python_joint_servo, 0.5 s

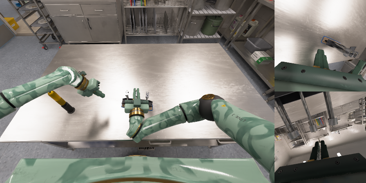R joints 57 8 -115 97 10 -128 -20, 450 5 962, 100 2 -5, -1 100 7, 6. L joints 52 51 -68 93 107 -70 56, 460 203 902, 5 -50 -86, 9 -86 50, 0. Torso joints 405. Base. Head 0 55. Camera 117 0 1431, 57 0 -82, 0 -100 0
right.servo_j([0.998, 0.145, -1.999, 1.695, 0.174, -2.227, -0.342])
right.gripper.move(0.006)
left.servo_j([0.911, 0.888, -1.192, 1.626, 1.865, -1.213, 0.983])
left.gripper.move(0.000)
torso.move(0.405)
base.move(0.000, 0.000, 0.000)
head.move(0.000, 0.958)

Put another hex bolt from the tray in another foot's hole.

right.servo_j([0.957, -0.059, -2.126, 1.352, 0.047, -2.196, -0.278])
right.gripper.move(0.000)
left.servo_j([0.913, 0.890, -1.191, 1.629, 1.866, -1.215, 0.985])
torso.move(0.404)
